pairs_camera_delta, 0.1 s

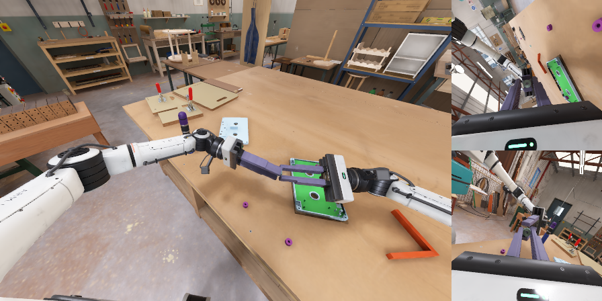R 171 66 443, -99 -9 9, 12 -89 44, 21. L 146 66 445, 89 39 -24, 4 45 89, 32. Base. Camera 514, 0 -73 -68

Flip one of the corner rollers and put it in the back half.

R: position x=+8 y=+1 z=+1 rotation rx=-0.5 ry=+0.7 rz=+0.0 grip=-5 | L: position x=-7 y=-1 z=+1 rotation rx=+0.0 ry=-0.3 rz=+0.4 | base forward=+0 left=+0 turn_left=+0.0
